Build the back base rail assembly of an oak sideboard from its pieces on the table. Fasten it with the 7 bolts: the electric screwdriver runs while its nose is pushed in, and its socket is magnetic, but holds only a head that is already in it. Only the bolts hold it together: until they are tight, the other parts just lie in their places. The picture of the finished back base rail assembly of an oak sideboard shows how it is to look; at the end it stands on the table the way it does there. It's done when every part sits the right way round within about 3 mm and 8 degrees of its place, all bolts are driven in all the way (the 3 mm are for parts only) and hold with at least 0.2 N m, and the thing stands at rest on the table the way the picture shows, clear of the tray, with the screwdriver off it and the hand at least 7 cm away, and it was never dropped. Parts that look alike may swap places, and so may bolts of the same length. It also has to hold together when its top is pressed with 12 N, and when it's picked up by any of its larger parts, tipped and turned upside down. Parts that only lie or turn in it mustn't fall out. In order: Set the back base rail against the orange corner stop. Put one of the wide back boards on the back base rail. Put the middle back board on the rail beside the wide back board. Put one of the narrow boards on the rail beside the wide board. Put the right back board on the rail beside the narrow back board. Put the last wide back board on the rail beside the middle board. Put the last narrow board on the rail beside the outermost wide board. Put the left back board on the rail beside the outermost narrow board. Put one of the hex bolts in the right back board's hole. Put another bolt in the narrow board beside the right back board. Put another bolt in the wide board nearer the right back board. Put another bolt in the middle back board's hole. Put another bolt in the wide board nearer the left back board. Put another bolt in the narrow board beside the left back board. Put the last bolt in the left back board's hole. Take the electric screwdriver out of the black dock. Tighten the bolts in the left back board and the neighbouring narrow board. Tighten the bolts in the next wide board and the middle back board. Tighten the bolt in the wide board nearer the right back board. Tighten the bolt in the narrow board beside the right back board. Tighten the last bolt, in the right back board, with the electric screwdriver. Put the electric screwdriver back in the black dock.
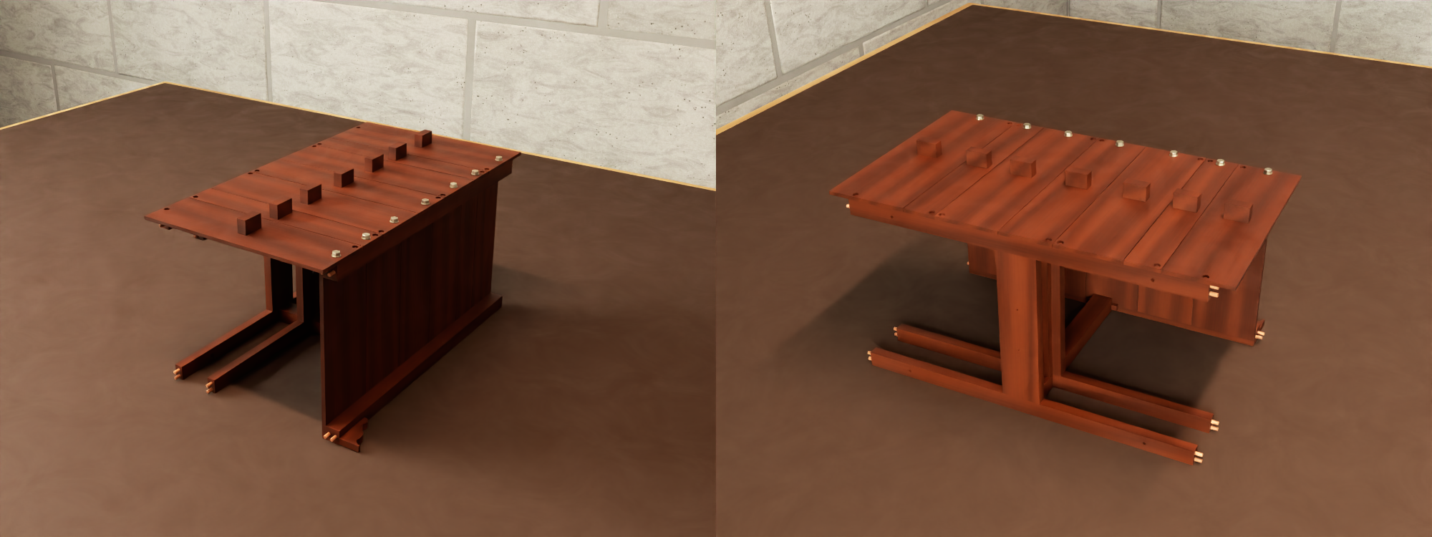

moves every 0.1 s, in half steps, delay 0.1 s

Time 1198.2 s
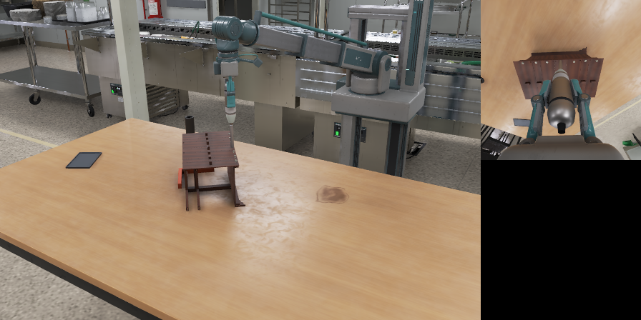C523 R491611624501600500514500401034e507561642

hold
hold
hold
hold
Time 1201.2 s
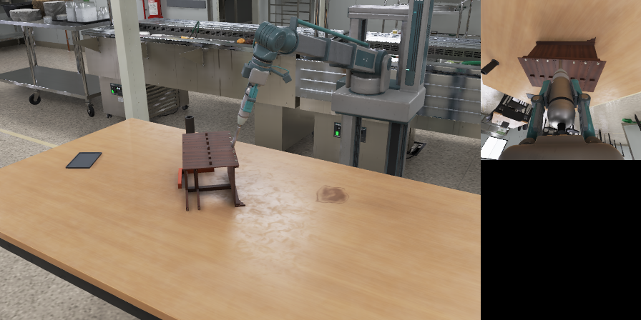C523 R506613619466593514511518402034e536566632

R493486502498500493500
R477476506493500481500
R465472498488500471500
R456476487485500466500
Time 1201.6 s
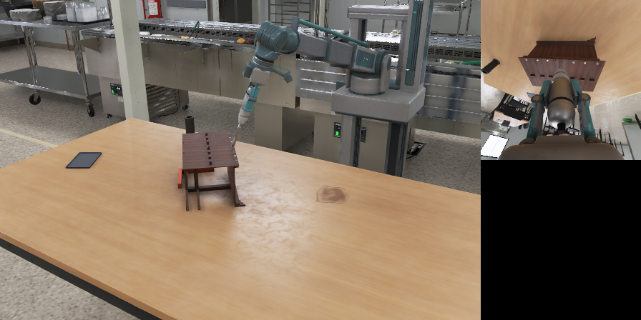C523 R505611619469594513511517402034e537566631

R453482475484500462500
R450482470483500459500
R450482470483500459500
R453482475486500464500
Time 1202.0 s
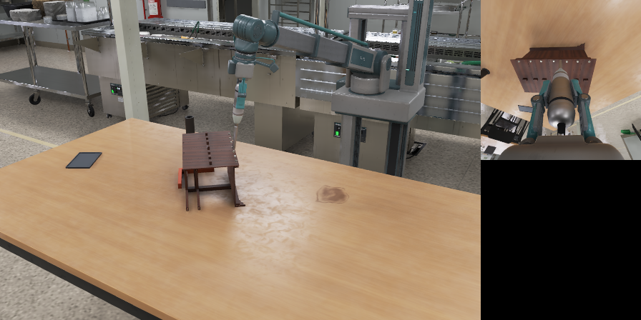C523 R498609615488599505514507401034e521560632

R467488484491500476500
hold
hold
hold
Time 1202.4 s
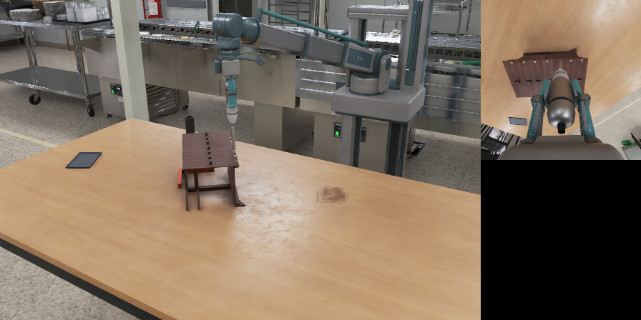C523 R493607612501600500514500401034e508557631

hold
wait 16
R500502500
R500506500
R500508500
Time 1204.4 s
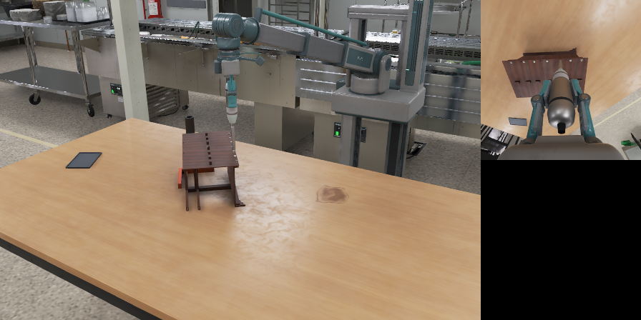C523 R493608612502600500514500401034e507558631

R500508500
R499506502
R500508500
R500510500
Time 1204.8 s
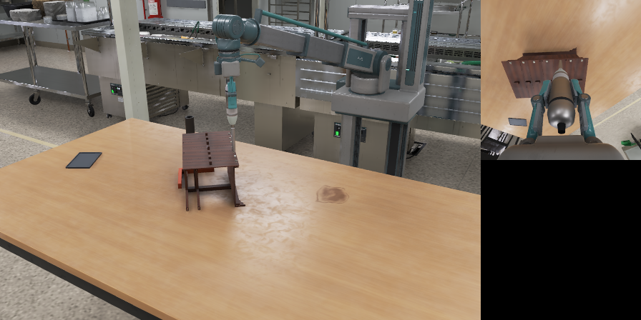C523 R493608612501600500514500401034e507559631

R500512500
hold
R500510500
R500512500
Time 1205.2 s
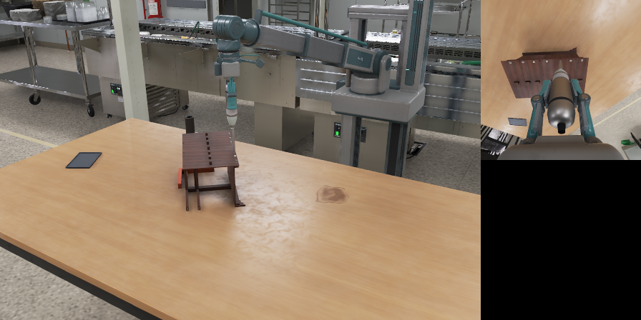C523 R493609613501600500514499401034e507559631

hold
hold
R498512499
hold
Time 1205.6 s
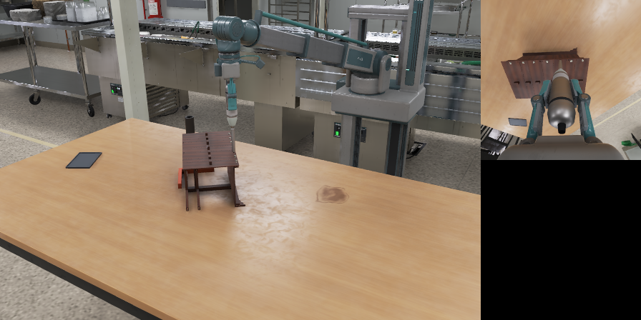C523 R493610613501600500514500401034e507560631

R500512500
hold
R501512498
R501512498
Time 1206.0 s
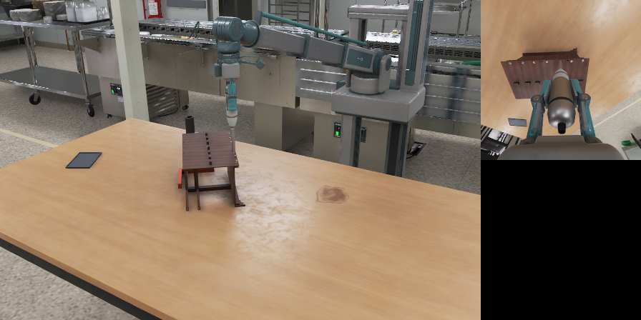C523 R493610613501600500514500401034e507560631

hold
hold
hold
hold
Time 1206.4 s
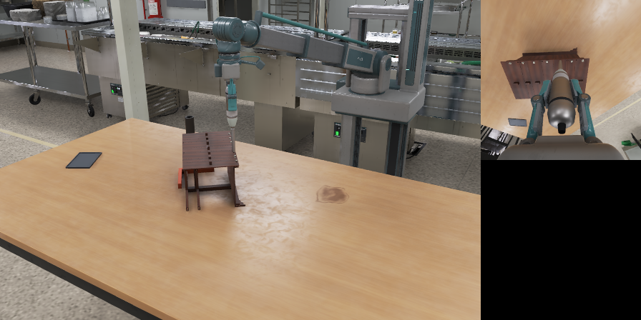C523 R493610613501600500514500401034e507560631

hold
hold
hold
hold
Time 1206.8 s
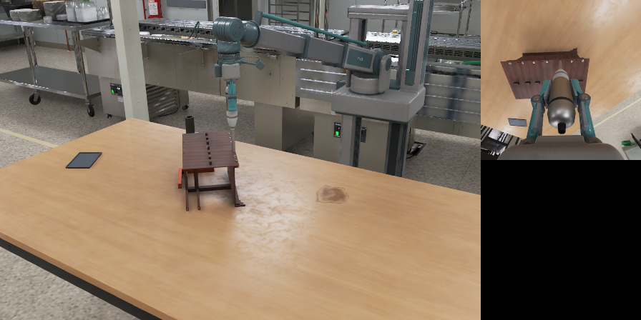C523 R493610613501600500514500401034e507560631

hold
R500512500
hold
R498514499
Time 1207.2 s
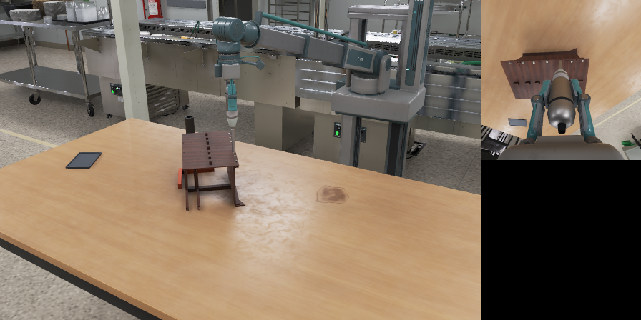C523 R493610613501600500514500401034e507560631

hold
R499512498
hold
R501514498
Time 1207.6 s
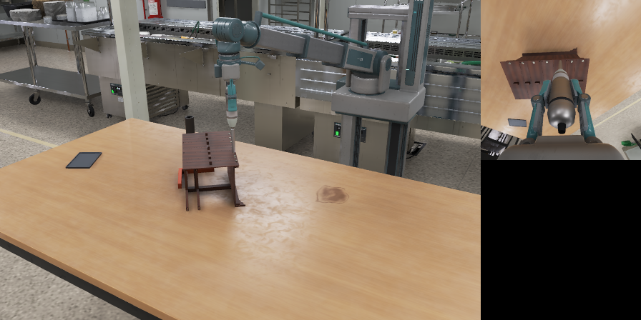C523 R493611613501600500514500401034e507561631

hold
hold
hold
hold
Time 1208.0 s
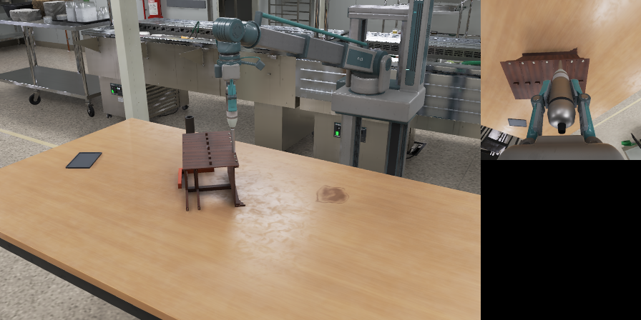C523 R493611613501600500514500401034e507561631

hold
hold
R499514498
hold
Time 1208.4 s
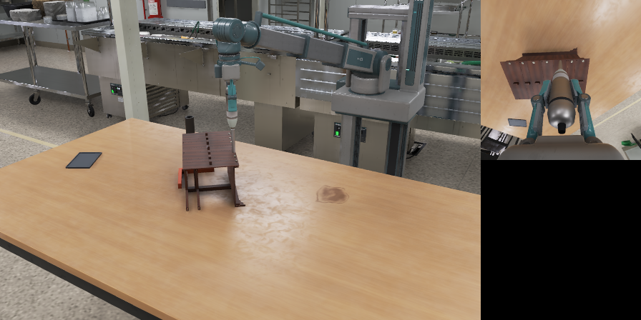C523 R493611613501600500514500401034e507561631

hold
hold
R500514500
hold
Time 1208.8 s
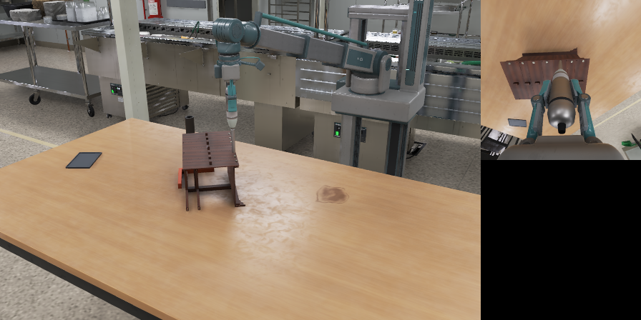C523 R493611613501600500514500401034e507561631

hold
hold
R499514498
hold
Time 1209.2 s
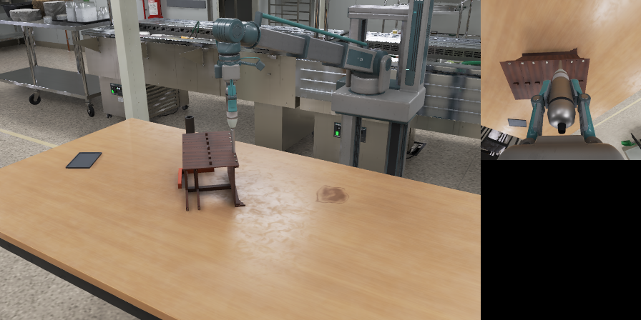C523 R493611613501600500514500401034e507561631

hold
hold
R501514498
hold
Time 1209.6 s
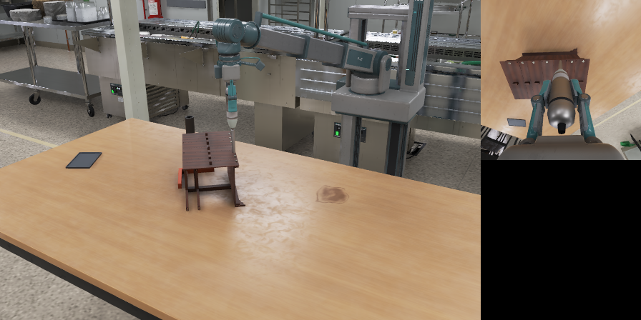C523 R493611613501600500515500401034e507561631

hold
hold
hold
hold
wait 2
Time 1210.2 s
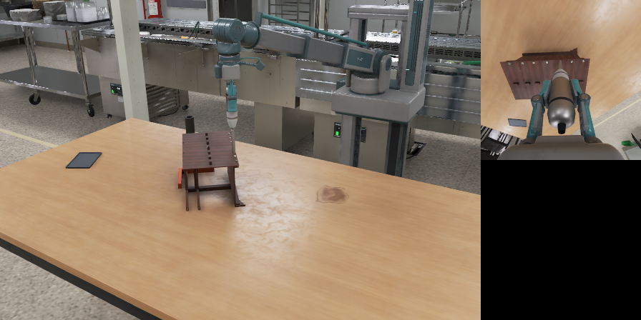C523 R493611613501600500514500401034e507561631

hold
hold
hold
hold
